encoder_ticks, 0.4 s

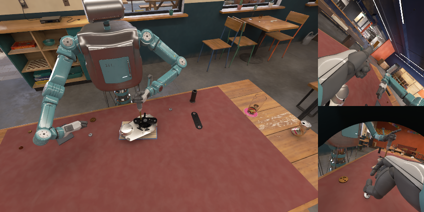R joints 55 30 -36 39 97 -114 -83, 427 -274 99, -54 21 -82, -5 96 27, 6, tips 18 32 106, 18 62 108, 7 43 74. L joints 38 51 -62 116 48 7 94, 438 34 267, -9 -99 5, -100 8 -1, 0, tips 65 -95 79, 22 -36 70, 5 -34 67. Torso joints 314. Base. Camera 1103 17 850, -67 21 -71, 29 96 1
2678,2385,1638,2497,3153,755,1106,6,18,32,106,18,62,108,7,43,74,2483,2623,1337,3365,2593,2128,3112,0,65,-95,79,22,-36,70,5,-34,67,314,0,0,2048

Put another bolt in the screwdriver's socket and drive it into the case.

2732,2475,1423,2552,3210,756,920,6,18,32,106,18,63,108,7,43,73,2482,2622,1334,3361,2594,2135,3114,0,64,-96,79,22,-38,65,5,-37,60,313,0,0,2048
